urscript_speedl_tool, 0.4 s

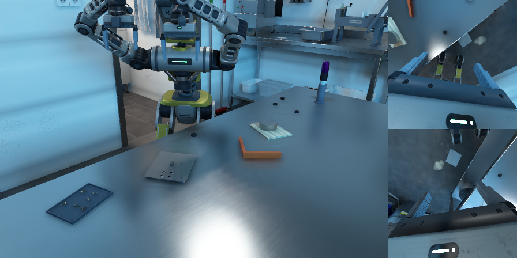R -296 191 1283, 0 100 0, 99 0 -10, 110. L -49 212 1151, 0 100 0, -99 0 10, 110. Base. Camera 521, 0 40 92, 100 0 0

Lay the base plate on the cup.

speedl(in_tool([-0.027, 0.051, 0.000, 0.00, 0.00, -0.13]), a=5) # right
rq_move(0) # right
speedl(in_tool([-0.012, -0.065, 0.001, 0.01, 0.00, -0.16]), a=5) # left
rq_move(0) # left
set_base([-0.001, 0.000, 0.259])
